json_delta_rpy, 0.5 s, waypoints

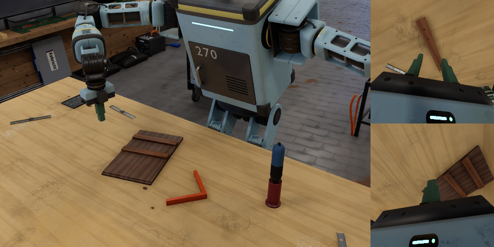R 452 -270 153, 0 0 -100, -98 20 0, 0. L 332 763 74, 10 0 -99, 57 82 6, 46. Base. Camera 1218 771 836, -66 -56 -50, -63 78 -3

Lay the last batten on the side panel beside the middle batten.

{"right": {"position": {"x": 0.1, "y": 0.7, "z": 0.5}, "rotation": {"roll": 0.2, "pitch": 0.0, "yaw": 0.0}, "grip": 0.01}, "left": {"position": {"x": 14.3, "y": 3.5, "z": -23.6}, "rotation": {"roll": -0.3, "pitch": 5.1, "yaw": 32.6}}, "base": {"forward": -0.2, "left": 0.0, "turn_left": 0.0}}
